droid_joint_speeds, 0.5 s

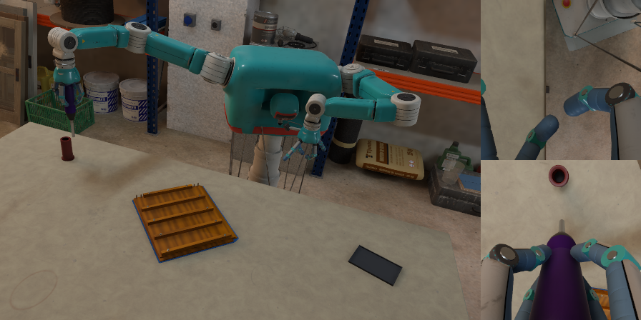R joints 102 131 -105 71 -80 95 61, 147 -784 279, 0 -2 -100, 23 97 -2, 29, tips 0 -21 123, 21 0 122, 0 21 122, -21 0 122. L joints 91 35 -82 133 -93 81 -40, 254 71 149, 0 0 -100, -91 -40 0, 12, tips 0 13 111, 95 0 110, 0 -12 111, -96 0 109. Torso joints 418. Base. Camera 1492 -424 915, -83 17 -53, 13 99 12

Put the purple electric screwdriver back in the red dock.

[-0.02, -0.03, -0.17, -0.51, 0.07, -0.08, 0.01, 0.89, 0.000, 0.000, 0.000, 0.000, 0.000, 0.000, 0.000, 0.000, 0.000, 0.000, 0.000, 0.000, 0.00, 0.00, 0.00, 0.00, 0.01, 0.00, 0.00, 0.90, 0.000, 0.000, 0.000, 0.000, 0.000, 0.000, 0.000, 0.000, 0.000, 0.000, 0.000, 0.000, -0.002, 0.000, 0.000, 0.000]
